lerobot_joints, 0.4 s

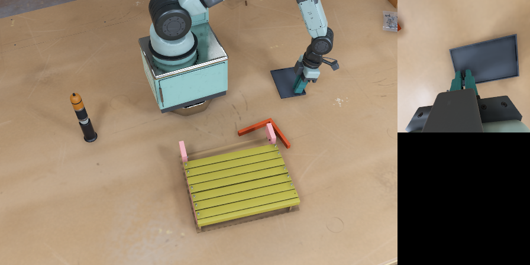R joints -85 63 -17 96 23 39 157, 133 392 22, -5 -24 -97, -98 20 0, 11. Camera 1105 -281 1219, -60 17 -78, 33 94 -5
{"j1.pos": -85.3, "j2.pos": 62.7, "j3.pos": -16.6, "j4.pos": 96.5, "j5.pos": 22.6, "j6.pos": 38.8, "j7.pos": 156.9, "grip.pos": 12}

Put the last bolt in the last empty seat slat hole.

{"j1.pos": -85.2, "j2.pos": 63.2, "j3.pos": -16.5, "j4.pos": 96.2, "j5.pos": 22.8, "j6.pos": 38.5, "j7.pos": 156.9, "grip.pos": 12}
